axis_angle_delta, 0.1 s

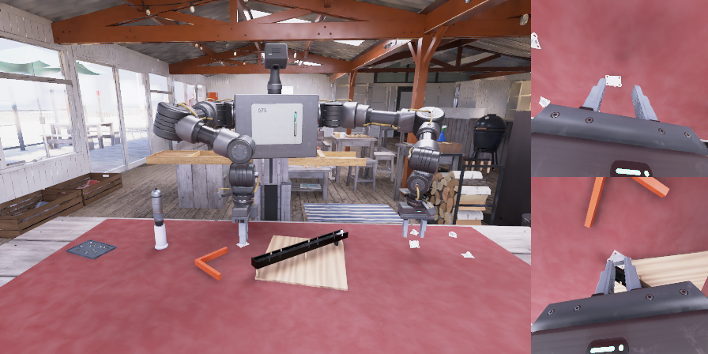R 502 -162 116, 0 -1 -100, -97 22 0, 17. L 427 469 62, -11 9 -99, -29 -95 -5, 46. Base. Camera 1359 -188 527, -96 11 -24, 11 99 0

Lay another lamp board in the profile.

right position: 0.9 5.2 0.7; rotation: 0.10 -0.15 -0.98 3.1; gripper: 1.7
left position: 0.2 0.8 -0.2; rotation: 0.25 -0.01 0.97 2.9
base: 0.0 0.0 0.0
